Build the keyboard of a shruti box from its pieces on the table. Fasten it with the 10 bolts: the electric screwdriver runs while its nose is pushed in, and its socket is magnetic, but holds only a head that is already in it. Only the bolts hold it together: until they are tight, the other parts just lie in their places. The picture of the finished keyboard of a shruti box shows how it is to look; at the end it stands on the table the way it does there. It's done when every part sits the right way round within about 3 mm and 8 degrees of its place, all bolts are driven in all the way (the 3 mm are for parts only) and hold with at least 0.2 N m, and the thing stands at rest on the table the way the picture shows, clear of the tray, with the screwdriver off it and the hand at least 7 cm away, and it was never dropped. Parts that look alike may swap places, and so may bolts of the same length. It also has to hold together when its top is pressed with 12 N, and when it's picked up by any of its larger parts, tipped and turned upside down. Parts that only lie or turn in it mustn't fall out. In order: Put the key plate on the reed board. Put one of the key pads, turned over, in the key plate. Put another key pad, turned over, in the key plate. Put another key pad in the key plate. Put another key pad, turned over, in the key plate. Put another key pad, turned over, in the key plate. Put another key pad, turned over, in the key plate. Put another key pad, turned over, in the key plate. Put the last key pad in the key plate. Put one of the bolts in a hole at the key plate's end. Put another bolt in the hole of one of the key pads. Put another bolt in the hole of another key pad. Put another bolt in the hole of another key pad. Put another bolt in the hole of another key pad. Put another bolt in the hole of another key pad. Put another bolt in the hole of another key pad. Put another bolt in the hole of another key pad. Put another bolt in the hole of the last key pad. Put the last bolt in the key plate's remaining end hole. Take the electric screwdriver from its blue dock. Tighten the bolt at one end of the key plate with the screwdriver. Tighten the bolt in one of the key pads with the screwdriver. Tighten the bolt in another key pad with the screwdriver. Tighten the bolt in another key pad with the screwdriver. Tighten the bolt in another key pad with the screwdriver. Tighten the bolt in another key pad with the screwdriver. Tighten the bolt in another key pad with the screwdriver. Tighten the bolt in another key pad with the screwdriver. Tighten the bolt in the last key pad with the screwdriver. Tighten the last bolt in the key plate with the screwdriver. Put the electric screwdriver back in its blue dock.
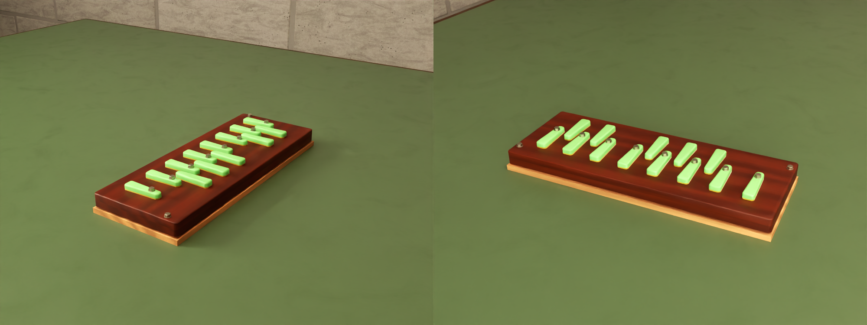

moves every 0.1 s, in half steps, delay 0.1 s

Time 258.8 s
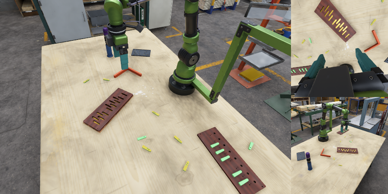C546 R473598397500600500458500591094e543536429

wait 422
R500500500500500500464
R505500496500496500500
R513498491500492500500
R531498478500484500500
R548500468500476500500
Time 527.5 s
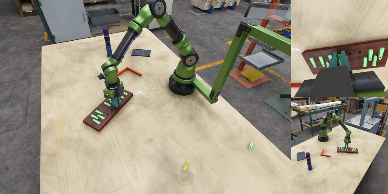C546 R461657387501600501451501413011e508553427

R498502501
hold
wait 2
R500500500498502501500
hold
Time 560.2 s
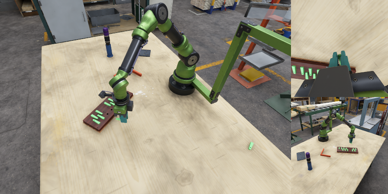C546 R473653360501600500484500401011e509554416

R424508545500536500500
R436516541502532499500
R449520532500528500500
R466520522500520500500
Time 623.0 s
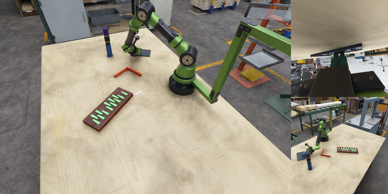C546 R488663531535558574409501542006e499565456

R494474485497508502500
R484464467494516505500
R475460452490522507500
R466462433487528507500
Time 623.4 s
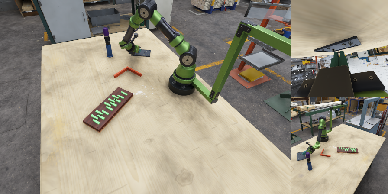C546 R486656526539561569413500549006e501562455

R461468419486530508500
R457474410487530509500
R458480407490528510500
R458484404490528510500
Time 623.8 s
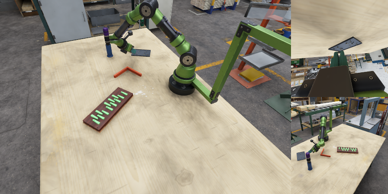C546 R478650508548570554425500567006e503559451

R459486406490526510500
R459490406490524510500
R462494407491524509500
R465496404493524510500
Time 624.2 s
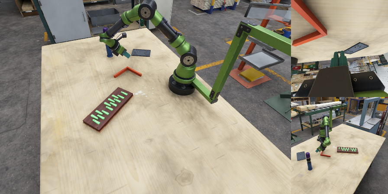C546 R469647488551577539439500579006e501559446

R465496404493522510500
R467496403494522509500e494504485
R468498402494522509500
R472498400495522511500
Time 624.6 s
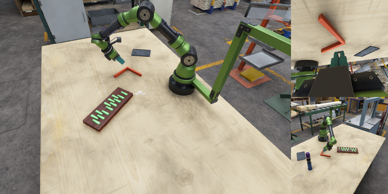C546 R461646465551582525455500589006e499561441

R472498400495522511500
R474500400495520511500
R477500400495520511500
R480500401495520511500
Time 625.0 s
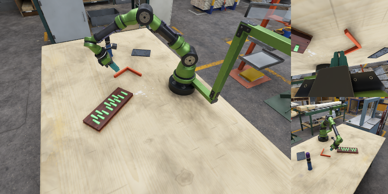C546 R456646446548586517467500594006e498561437

R480502401495522511500
R482502400497522512500
R483502399497522512500
R483500399498522514500
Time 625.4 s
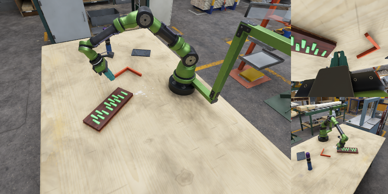C546 R452646424542590508482500598006e498562430

R485502397499522513500
R487504396499522513500
R487506396498524514500
R488508398498524514500
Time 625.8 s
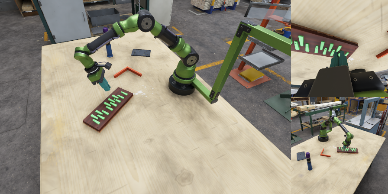C546 R449647402534594501499500600006e498563423

R489508399499524513500
R492510400502526513500
R492512400502528516500
R491514403502528516500
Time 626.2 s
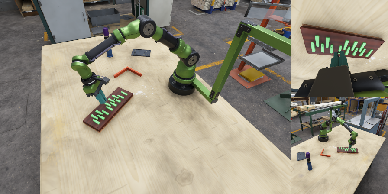C546 R447649378523597495520500598006e500566411

R491514405503528515500
R491516413505530516500
R491520423505530516500
R493522436505526514500
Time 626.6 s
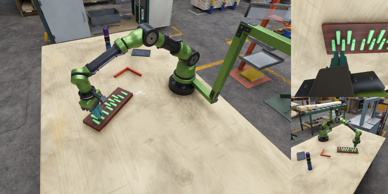C546 R445652361513599495538500592006e501569403

R495520452504520509500
R498516470502512506500
R498510484501506504500
R498506494
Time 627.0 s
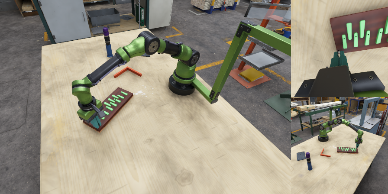C546 R444656352506600496549500587006e502574396

hold
hold
hold
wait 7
R501502502501502502500
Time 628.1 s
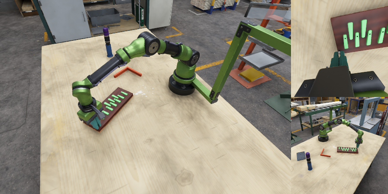C546 R444656352505600496550500587006e502575395

R503504500
R502506499
R500506500
R500504500501500502500
